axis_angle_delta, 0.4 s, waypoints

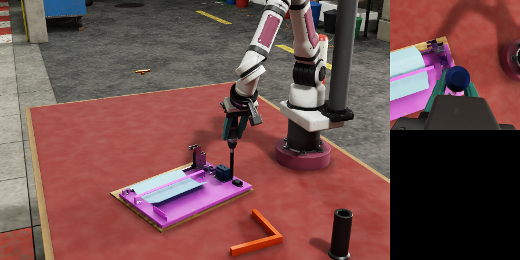R 278 76 919, -3 -47 -88, -100 7 0, 30. Camera 795 1218 1456, -31 -87 -38, -94 34 -2

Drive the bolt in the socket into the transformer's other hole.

position: 0.0 0.2 -0.1; rotation: 0.06 -0.99 0.16 0.4; gripper: 0.0
